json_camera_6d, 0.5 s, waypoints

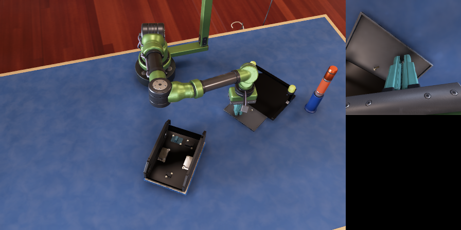R 255 -17 1315, 0 57 82, -100 7 -5, 6. Camera 1086, 0 -57 -82
{"arm": {"position": [0.255, -0.017, 1.315], "rotation": [0.086, 0.817, -0.570, -0.996, 0.071, -0.048], "gripper": 0.006}}

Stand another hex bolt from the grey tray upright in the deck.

{"arm": {"position": [0.254, -0.041, 1.281], "rotation": [0.086, 0.817, -0.570, -0.996, 0.071, -0.048], "gripper": 0.003}}
